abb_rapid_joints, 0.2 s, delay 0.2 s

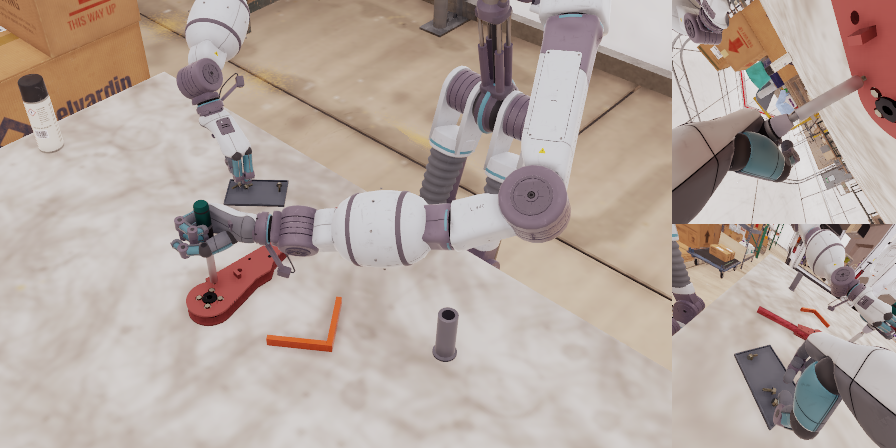R joints 26 71 -45 108 -83 45 118, 460 -345 802, 0 1 -100, 26 96 1, 5, tips 24 40 133, 26 77 136, 9 54 93. L joints 63 27 -82 85 -94 -18 65, 798 -123 950, 97 -24 0, 23 97 -8, 0, tips 47 -77 128, 30 -50 81, 8 -50 80. Torso joints 547. Base. Camera 1337 900 1970, -52 -54 -66, -70 71 -3
T_ROB_R: MoveAbsJ [26.4,71.5,-45.1,107.9,-83.0,45.3,118.3], vmax, fine, tool0;
T_ROB_R: g_MoveTo 4.9;
T_ROB_R: Set_thumb [24.1,40.2,133.3];
T_ROB_R: Set_index [26.4,76.8,135.5];
T_ROB_R: Set_middle [8.7,54.2,92.7];
T_ROB_L: MoveAbsJ [62.6,26.7,-82.1,84.5,-94.0,-18.2,64.7], vmax, fine, tool0;
T_ROB_L: g_MoveTo 0.0;
T_ROB_L: Set_thumb [47.2,-76.7,128.3];
T_ROB_L: Set_index [29.6,-50.2,80.5];
T_ROB_L: Set_middle [7.9,-50.0,80.0];
Set_torso [546.9];
Set_base [0.0,0.0,0.0];

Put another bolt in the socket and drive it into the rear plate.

T_ROB_R: MoveAbsJ [26.5,71.5,-45.0,107.8,-82.9,45.4,118.2], vmax, fine, tool0;
T_ROB_R: g_MoveTo 5.0;
T_ROB_R: Set_thumb [24.1,40.4,133.3];
T_ROB_R: Set_index [26.1,77.5,135.4];
T_ROB_L: MoveAbsJ [62.9,26.4,-83.1,83.6,-96.1,-19.6,66.7], vmax, fine, tool0;
T_ROB_L: Set_thumb [46.0,-79.9,126.2];
T_ROB_L: Set_index [30.7,-58.2,73.6];
T_ROB_L: Set_middle [8.1,-52.0,78.0];
Set_base [0.0,-0.1,0.0];
